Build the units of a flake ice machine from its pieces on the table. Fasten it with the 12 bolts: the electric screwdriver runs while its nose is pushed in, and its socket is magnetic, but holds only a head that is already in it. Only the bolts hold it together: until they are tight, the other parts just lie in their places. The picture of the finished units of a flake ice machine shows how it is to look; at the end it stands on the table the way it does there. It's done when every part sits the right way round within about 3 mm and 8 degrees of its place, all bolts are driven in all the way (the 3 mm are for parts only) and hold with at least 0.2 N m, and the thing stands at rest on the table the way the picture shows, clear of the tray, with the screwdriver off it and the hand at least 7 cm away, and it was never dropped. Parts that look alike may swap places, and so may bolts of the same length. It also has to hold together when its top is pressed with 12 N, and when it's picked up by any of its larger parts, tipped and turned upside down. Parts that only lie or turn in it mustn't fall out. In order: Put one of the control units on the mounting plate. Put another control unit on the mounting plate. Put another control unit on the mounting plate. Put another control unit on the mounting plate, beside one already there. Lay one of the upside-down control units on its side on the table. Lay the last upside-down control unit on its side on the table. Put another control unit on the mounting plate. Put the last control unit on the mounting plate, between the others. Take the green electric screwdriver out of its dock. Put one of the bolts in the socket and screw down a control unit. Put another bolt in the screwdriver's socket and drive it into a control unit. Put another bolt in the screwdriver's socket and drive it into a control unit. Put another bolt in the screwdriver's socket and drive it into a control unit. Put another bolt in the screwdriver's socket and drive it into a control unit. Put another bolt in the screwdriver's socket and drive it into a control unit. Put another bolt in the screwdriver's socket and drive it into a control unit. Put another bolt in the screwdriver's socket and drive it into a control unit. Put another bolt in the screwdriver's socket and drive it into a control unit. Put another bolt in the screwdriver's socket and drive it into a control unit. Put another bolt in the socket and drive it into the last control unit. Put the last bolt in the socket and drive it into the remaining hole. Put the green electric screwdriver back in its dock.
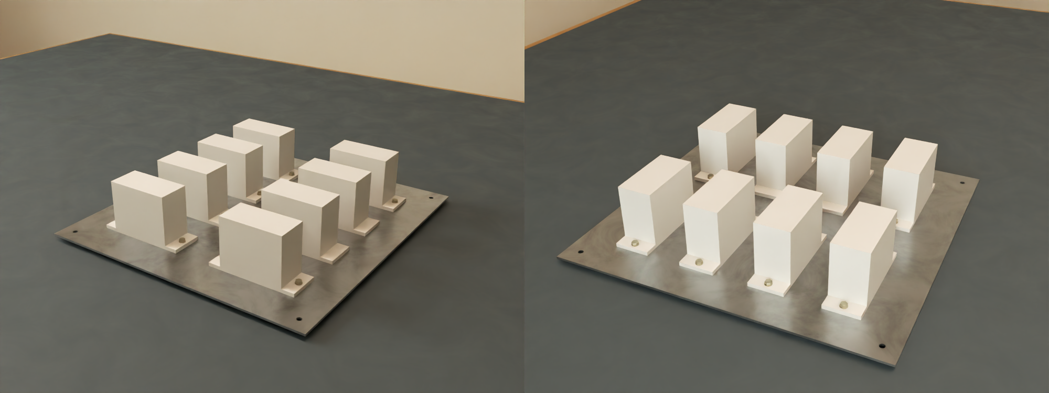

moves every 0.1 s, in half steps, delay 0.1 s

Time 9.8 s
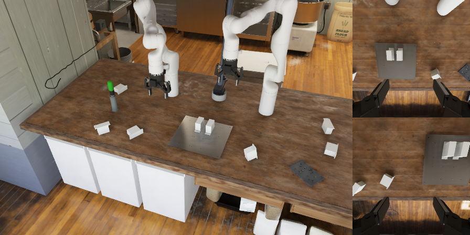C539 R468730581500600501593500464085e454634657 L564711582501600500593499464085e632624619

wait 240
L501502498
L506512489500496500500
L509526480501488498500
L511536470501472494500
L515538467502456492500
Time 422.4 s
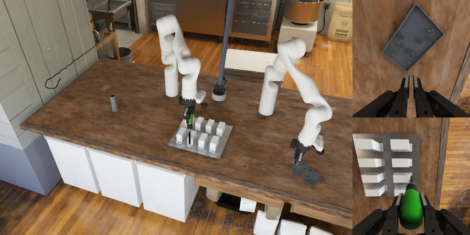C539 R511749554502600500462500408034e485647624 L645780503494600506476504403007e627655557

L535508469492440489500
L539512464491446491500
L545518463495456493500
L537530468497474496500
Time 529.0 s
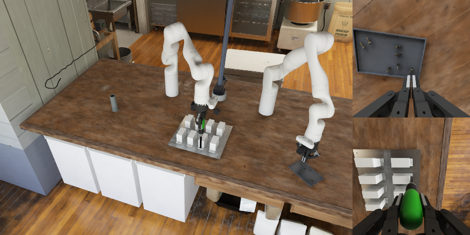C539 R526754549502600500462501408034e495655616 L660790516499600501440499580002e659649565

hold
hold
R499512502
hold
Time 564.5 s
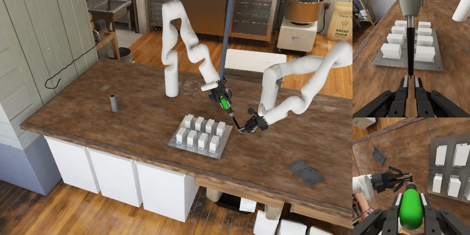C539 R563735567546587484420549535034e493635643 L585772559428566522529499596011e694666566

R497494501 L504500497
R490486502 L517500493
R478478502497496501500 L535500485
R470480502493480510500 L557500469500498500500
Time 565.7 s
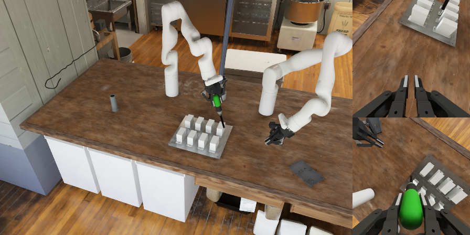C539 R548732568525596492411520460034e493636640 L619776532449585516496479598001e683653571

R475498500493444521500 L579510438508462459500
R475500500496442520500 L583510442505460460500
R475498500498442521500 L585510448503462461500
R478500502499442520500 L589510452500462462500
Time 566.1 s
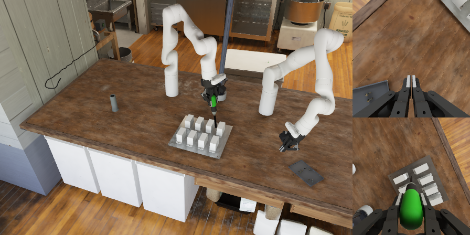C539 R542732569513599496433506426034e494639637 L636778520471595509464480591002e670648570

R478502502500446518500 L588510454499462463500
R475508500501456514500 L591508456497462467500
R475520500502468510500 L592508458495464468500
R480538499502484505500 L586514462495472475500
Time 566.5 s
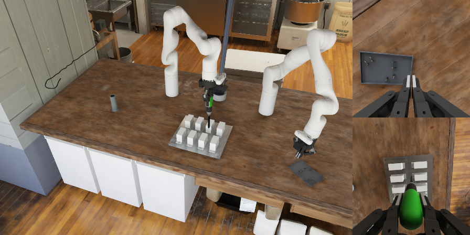C539 R536734569503600499460500408034e495641633 L655780511492600503437493578002e661647567

R488550498 L571522470495482484500
R496556498 L557536478
R498554499 L535540485
R498540499 L517538493501500498500
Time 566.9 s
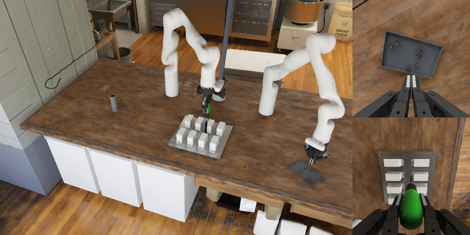C539 R535745568502600500462501408034e495643630 L667787506499600501431499572002e662652562

R498526499 L506526497
R498510499 L501514498
hold
hold
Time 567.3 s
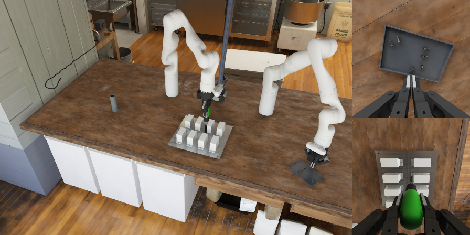C539 R534749568502600500462500408034e495643630 L668790505499600501431499572002e663654560

hold
hold
hold
hold
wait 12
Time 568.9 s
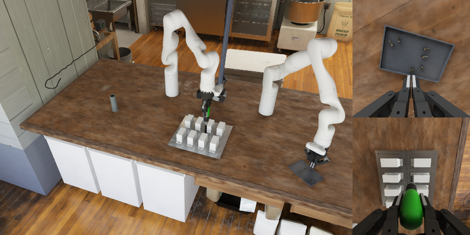C539 R534749568502600500462500408034e495643630 L668790505499600501431499572002e663654560

hold
hold
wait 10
R499500497
R497504496
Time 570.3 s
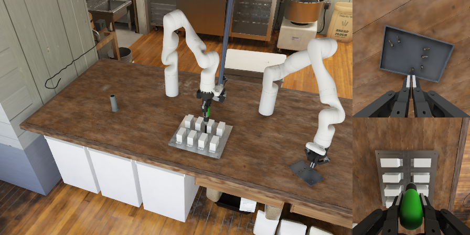C539 R534749568502600500462500408034e495643630 L668790505499600501431499572002e663654560

R498508495
R497508496
R499506497
R498504499
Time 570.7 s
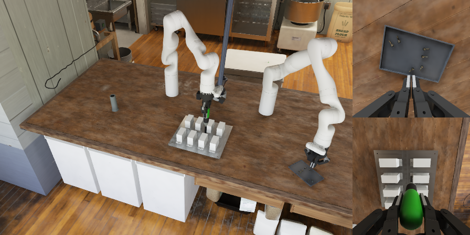C539 R534751567502600500462500408034e495644629 L668790505499600501431499572002e663654560

R500506500
hold
R501504498
hold
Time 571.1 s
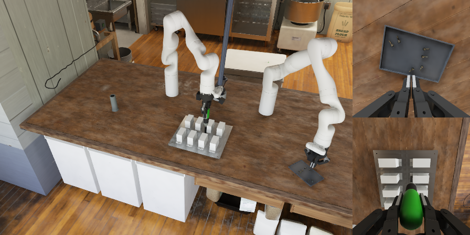C539 R534751567502600500462501408034e495644628 L668790505499600501431499572002e663654560

R502502501
R500502504
hold
R498502504
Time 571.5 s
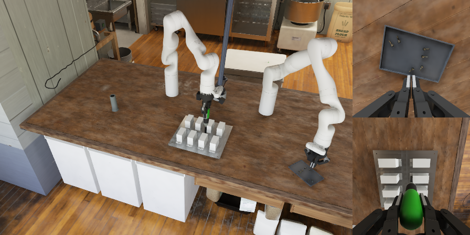C539 R534751567502600499462500408034e495644629 L668790505499600501431499572002e663654560

R497500501
R496500498
hold
R500496496
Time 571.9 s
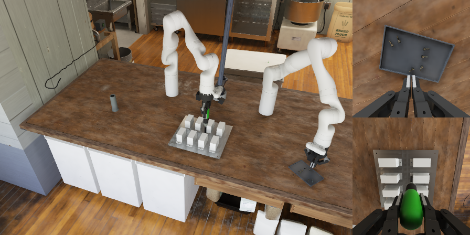C539 R534751567502600500462501408034e494644628 L668790505499600501431499572002e663654560

R502498496
R504500497
R503500499
R504500502
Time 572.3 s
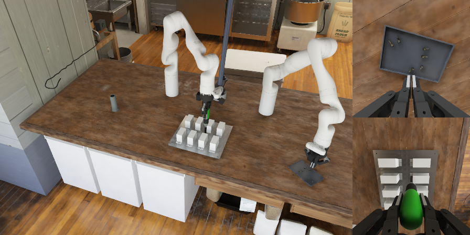C539 R534752567502600500462501408034e495645628 L668790505499600501431499572002e663654560

R503502504
R500502504
R498500504
R497500501
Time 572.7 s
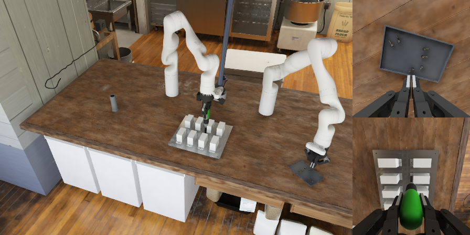C539 R534752568502600499462500408034e495644628 L668790505499600501431499572002e663654560

R496500500
R495502497
R496502495
R499502493
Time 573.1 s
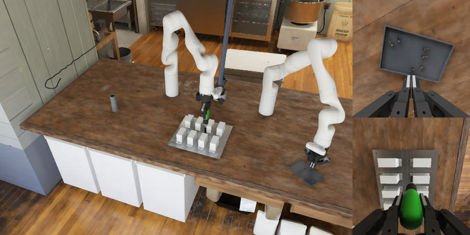C539 R534753567503600500462501408034e494645628 L668790505499600501431499572002e663654560

R503502495
R504502497
R504502500
R502502501
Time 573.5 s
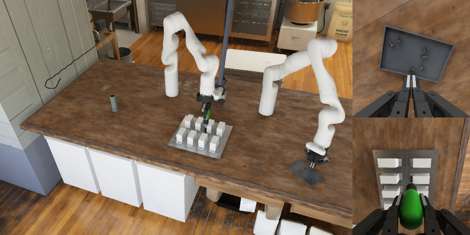C539 R534752567502600501462501408034e495645627 L668790505499600501431499572002e663654560

R499500502
hold
hold
hold
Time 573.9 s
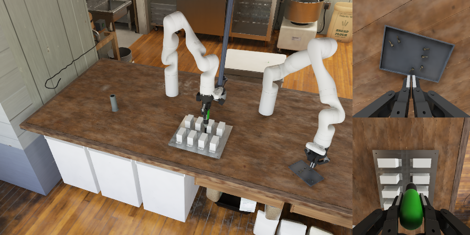C539 R534753567502600500462501408034e495645628 L668790505499600501431499572002e663654560

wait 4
R499504502
R499506502
R499508502
hold
hold
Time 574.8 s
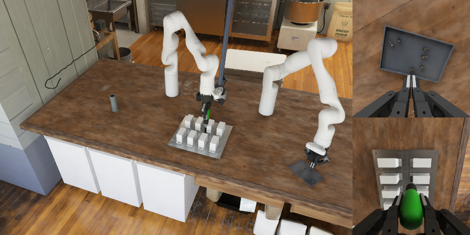C539 R534753567502600500462501408034e495645628 L668790505499600501431499572002e663654560

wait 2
R500508500
R500510500
hold
R500510500
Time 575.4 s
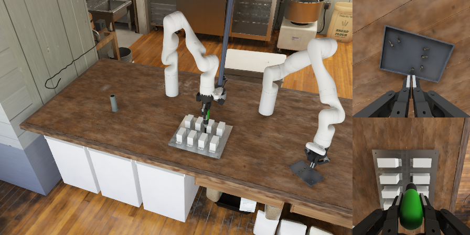C539 R534753567502600500462501408034e495645628 L668790505499600501431499572002e663654560

hold
R499512502
hold
R500510500
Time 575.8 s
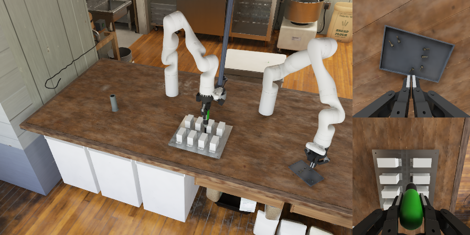C539 R534753567502600500462501408034e495645628 L668790505499600501431499572002e663654560

R500510500
R500512500
hold
hold
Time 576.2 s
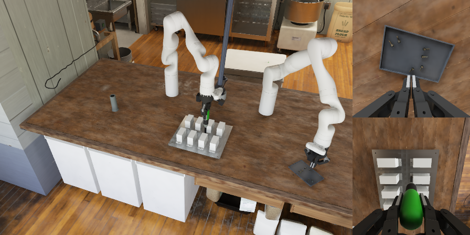C539 R534754567502600500462501408034e495645628 L668790505499600501431499572002e663654560

hold
R500512500
hold
hold
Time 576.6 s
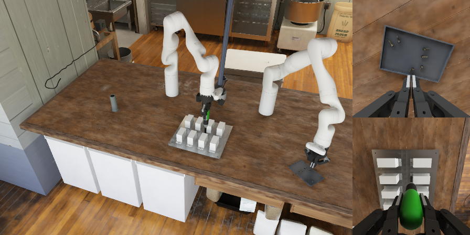C539 R534754567502600500462501408034e495645627 L668790505499600501431499572002e663654560

hold
R499512502
hold
hold
